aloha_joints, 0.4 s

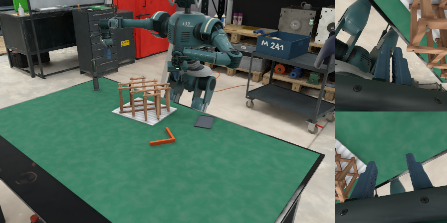R joints 87 66 -79 104 91 -98 58, 441 -339 280, 1 0 -100, -35 -94 0, 46. L joints 65 53 -67 112 106 -95 -80, 345 171 225, -36 -30 -88, 66 -75 -1, 6. Torso joints 433. Base. Camera 1646 1192 821, -69 -58 -44, -64 76 1
[1.137, 0.934, -1.166, 1.961, 1.843, -1.652, -1.404, 0.05, 1.523, 1.156, -1.384, 1.816, 1.583, -1.714, 1.016, 0.42, 0.433, 0.000, 0.000, 0.000]

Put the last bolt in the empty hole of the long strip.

[1.130, 0.753, -1.201, 1.925, 1.770, -1.602, -1.280, 0.00, 1.522, 1.156, -1.384, 1.816, 1.583, -1.714, 1.016, 0.42, 0.433, 0.000, 0.000, 0.000]
